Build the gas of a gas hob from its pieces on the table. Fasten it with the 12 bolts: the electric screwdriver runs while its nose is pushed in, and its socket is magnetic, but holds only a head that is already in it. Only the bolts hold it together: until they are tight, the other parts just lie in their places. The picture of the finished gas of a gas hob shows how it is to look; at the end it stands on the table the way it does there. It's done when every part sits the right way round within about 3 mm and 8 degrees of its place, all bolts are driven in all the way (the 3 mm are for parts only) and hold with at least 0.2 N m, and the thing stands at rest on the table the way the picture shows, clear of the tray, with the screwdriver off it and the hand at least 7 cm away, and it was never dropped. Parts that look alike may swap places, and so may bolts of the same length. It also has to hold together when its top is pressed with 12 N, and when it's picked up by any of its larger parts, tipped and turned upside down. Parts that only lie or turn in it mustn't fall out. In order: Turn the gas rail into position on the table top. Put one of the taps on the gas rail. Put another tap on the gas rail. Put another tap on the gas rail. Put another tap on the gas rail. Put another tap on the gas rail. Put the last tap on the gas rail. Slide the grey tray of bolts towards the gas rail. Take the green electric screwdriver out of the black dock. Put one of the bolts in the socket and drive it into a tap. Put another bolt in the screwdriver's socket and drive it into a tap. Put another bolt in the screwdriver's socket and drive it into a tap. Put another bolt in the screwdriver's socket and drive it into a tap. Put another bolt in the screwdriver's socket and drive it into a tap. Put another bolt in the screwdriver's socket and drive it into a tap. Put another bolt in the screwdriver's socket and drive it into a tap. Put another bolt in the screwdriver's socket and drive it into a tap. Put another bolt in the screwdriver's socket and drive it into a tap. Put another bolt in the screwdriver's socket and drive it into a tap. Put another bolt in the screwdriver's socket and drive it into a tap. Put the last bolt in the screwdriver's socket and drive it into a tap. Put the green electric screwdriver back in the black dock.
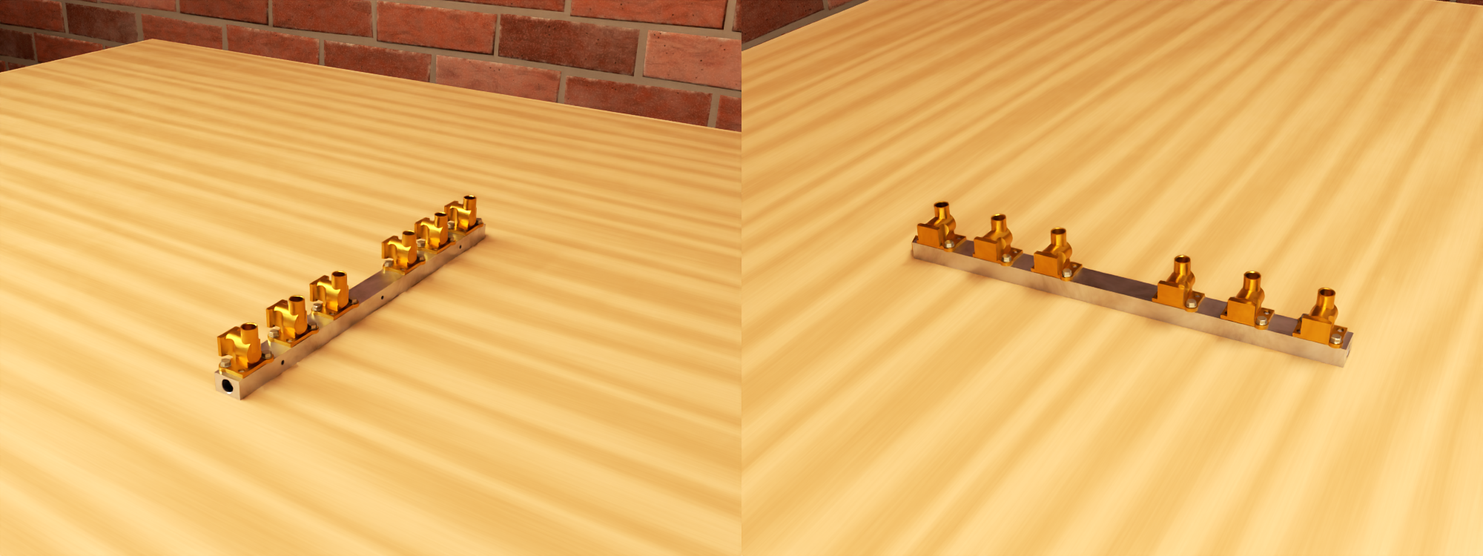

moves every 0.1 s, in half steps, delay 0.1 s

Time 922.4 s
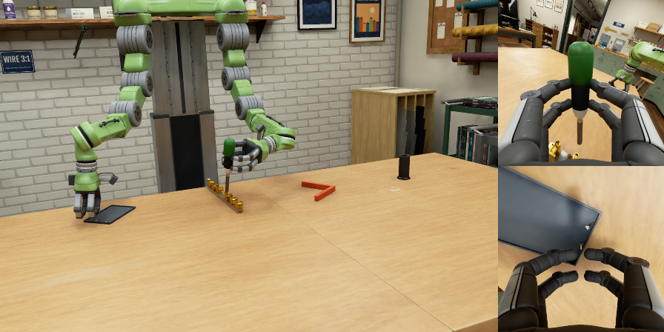C515 R372615566490599499513500401008t518488630i518512631m482512630r482488631e387546643 L479576578429509430430475567021t519518645i518480645m482480645r482518645e494552694

L435458528476494491500m499544472r499457472
L440460528478496491500r499457472
L447462526480496492500i499544471r499457472
L456468519483496493500i499544471r499457472
L464476514487498495500i499544471r499457472
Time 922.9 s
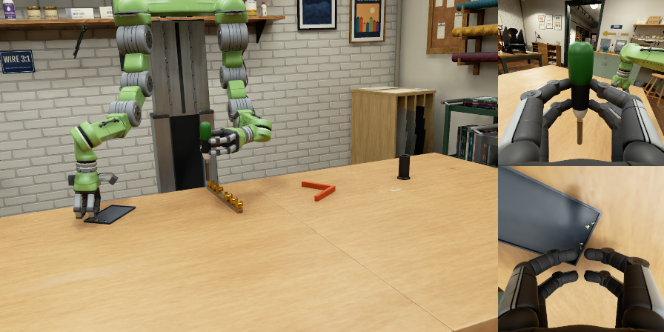C515 R372615566490600499513500401008t518488630i518512631m482512630r482488631e387546643 L464566584433502425426493566021t519518645i518480645m482480645r482518645e488555705

L475482509491500496500i499544471r499457472
L484488507493500497500i499544471r499457472
Li499544471r499457472
L499496504i499544471m499544471r499457472
Li499544471m499544471r499457472
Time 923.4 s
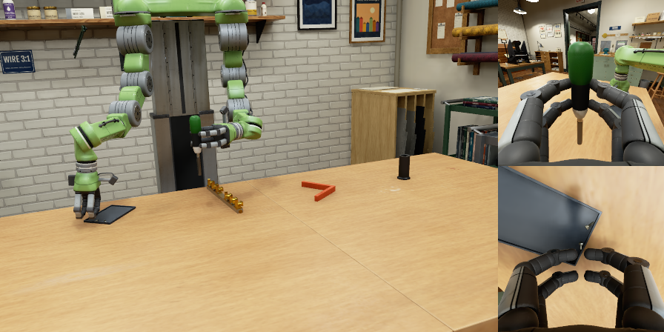C515 R372615566490600499513500401008t518488630i518512631m482512630r482488631e387545643 L458562586434499425425501566021t519518645i518480645m482480645r482518645e486555709

Li499544471m499544471r499457472
Li499544471m499544471r499457472
Li499544471m499544471r499457472
Li499544471m499544471r499457472
Li499544471m499544471r499457472
L501498503i499544471m499544471r499457472
Li499544471m499544471r499457472
Li499544471m499544471r499457472
Li499544471m499544471r499457472
Li499544471m499544471r499457472
Li499544471m499544471r499457472
Li499544471m499544471r499457472
Li499544471m499544471r499457472
Li499544471m499544471r499457472
Li499545471m499544471r499457472
Li499545471m499544471r499457472
Lt500471485i499545471m499544472r499457473
Li499545471m499544471r499457473
Li499544471m499544471r499457473
Li499544471m499544471r499457472
Li499544471m499544471r499457472
Li499544471m499544471r499457472
Li499544471m499544471r499457473
Li499544471m499544471r499457473
Li499544471m499544471r499457473
Li499544471m499544471r499457473
Li499544471m499544471r499457473
Li499544471m499544471r499457473
Li499544471m499544471r499457473
Li499544471m499544471r499457473
Li499544471m499544471r499457473
Li499544471m499544471r499457473
Li499544471m499544471r499457473
Li499544471m499544471r499457473
Li499544471m499544471r499457473
Li499544471m499544471r499457473
Li499544471m499544471r499457473
Li499544471m499544471r499457473
Li499544471m499544471r499457473
Li499544471m499544471r499457473
Li499545471m499544471r499457473
Li499545471m499544471r499457473
Li499545471m499544471r499457473
Li499544471m499544471r499457473
Li499544471m499544471r499457473
Li499545471m499544471r499457473
Li499545471m499544471r499457473
Li499545471m499544471r499457473
Li499545471m499544471r499457473
Li499545471m499544471r499457473
Li499545470m499544471r499457473
Li499545470m499544471r499457473
Li499545470m499544471r499457473
Li499545470m499544471r499457473
Li499545470m499544471r499457473
Li499545470m499544471r499457473
Li499545470m499544471r499457473
R504504501 Li499545470m499544471r499457473
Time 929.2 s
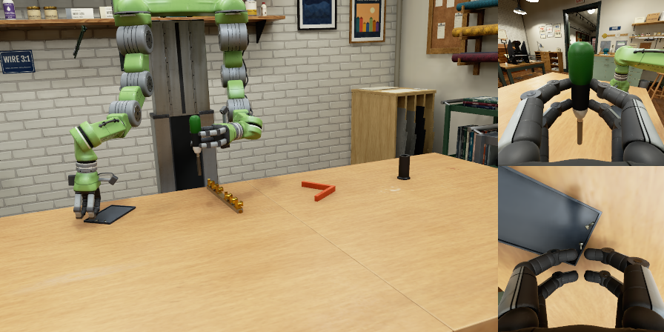C515 R372615566490600499513500401008t518488630i518512631m482512630r482488631e387546643 L458562586434498425425501566021t519518645i518481645m482480645r482518645e486555709

R507512503499500502500 Li499545470m499544471r499457473
R507516503 Li499545470m499544471r499457473
R506514502 Li499545470m499544471r499457473
R503508503 Li499545470m499544471r499457473
Li499545470m499544471r499457473
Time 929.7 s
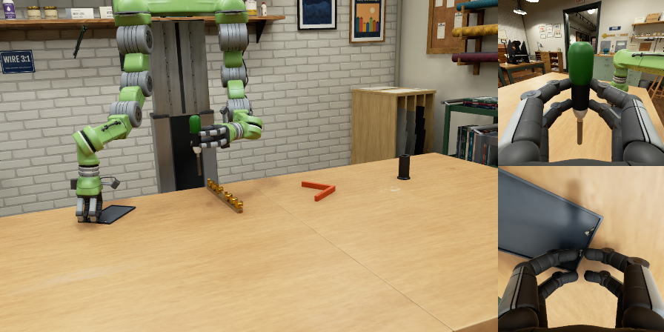C515 R373619565489599499513500401008t518488630i518512630m482512630r482488631e388546643 L458562586434498425425501566021t519518645i518481645m482480645r482518645e486555709

R501500509i500500501 Li499545470m499544471r499457473
R499500513 Li499545470m499544470r499457473
R500498517 Li499545470m499544470r499457473
R499498519 Li499545470m499544471r499457473
R497500518 Li499545470m499544471r499457473
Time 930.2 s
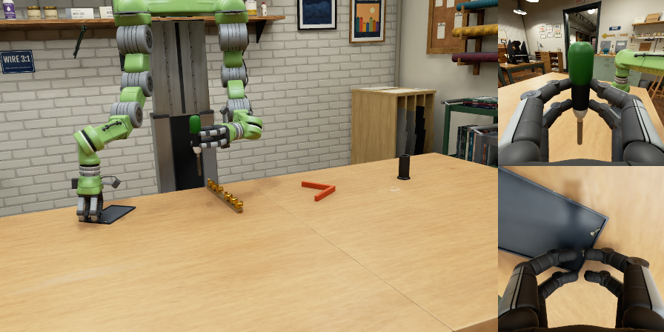C515 R373619568489599499513500401008t518488630i518512631m482512630r482488631e388547646 L458562586434498425425501566021t519518645i518481645m482481645r482518645e486555709

R499498513 Li499544470m499544471r499457473
R502484507500496500500 Li499544470m499544471r499457473
R501470503500492500500 Li499544470m499544471r499457473
R501474496501472498500e499504497 Li499544471m499544471r499457473
R501486486501446498500 Li499544471m499544471r499457473e501496498
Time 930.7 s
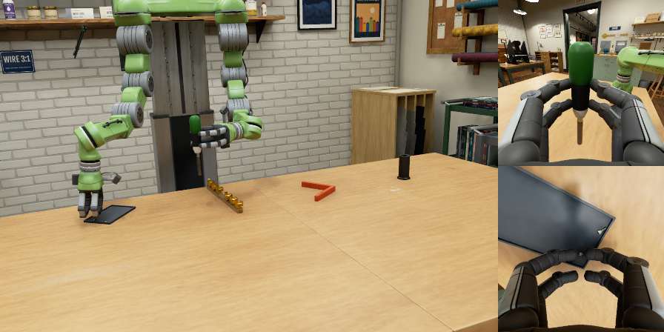C515 R373615569490599498518500402008t518488630i518512631m482512630r482488631e388547647 L458562586434498425425501566021t519518645i518481645m482481645r482518645e486555709

R501494481503428497500 Li499544471m499544471r499457473
R498494478503420497500 Li499544470m499544471r499457473
R499498480501418496500 Li499544470m499544471r499457473
R500494478501420498500 Li499544471m499544471r499457473
R500494483501430498500 Li499544471m499544471r499457473
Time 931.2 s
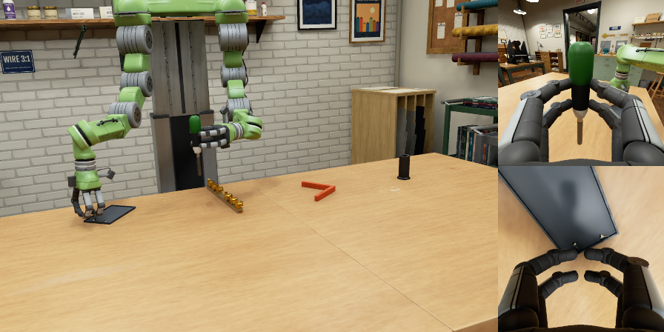C515 R373614564495600495575501434008t518488630i518512631m482512630r482488631e387547644 L458562585434498425425501566021t519518645i518481645m482481645r482518645e486555709

R501494486501442498500 Li499544471m499544471r499457473
R500496489501458498500 Li499544470m499544471r499457473
R500496494501472498500 Li499544470m499544471r499457473
R501498498500484500500 Li499544470m499544471r499457473
Li499544471m499544471r499457473
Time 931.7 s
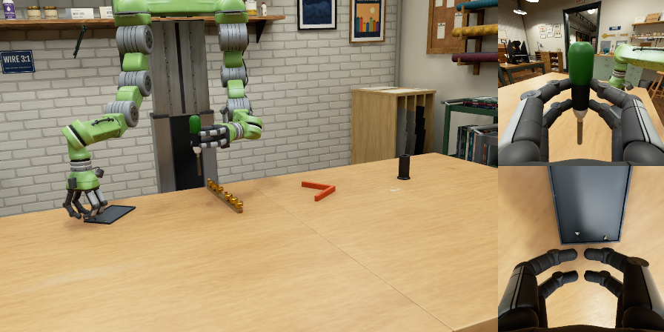C515 R373614560498600494596500470008t518488630i518512631m482512630r482488631e385545640 L458562586434498425425501566021t519518645i518481645m482481645r482518645e486555709

Li499544471m499544471r499457473
R501496503 Li499544470m499544470r499457473
Re500508500 Li499544470m499544470r499457473
Li499544470m499544471r499457473e501498498
Li499544471m499544471r499457473
